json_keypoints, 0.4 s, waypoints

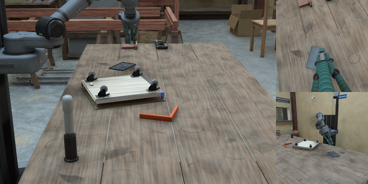R 575 454 153, 4 57 -82, 90 34 27, 18. Base. Camera 570 -1854 649, 2 94 -33, 100 -2 -1
{"arm": {"points": [570.5, 386.4, 251.9, 558.1, 447.9, 147.8, 592.4, 460.7, 158.3]}, "base": [0.0, 0.0, 0.000]}

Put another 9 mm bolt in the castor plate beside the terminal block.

{"arm": {"points": [508.4, 376.4, 217.2, 495.0, 393.2, 98.0, 525.8, 404.5, 100.7]}, "base": [0.0, -0.1, 0.000]}
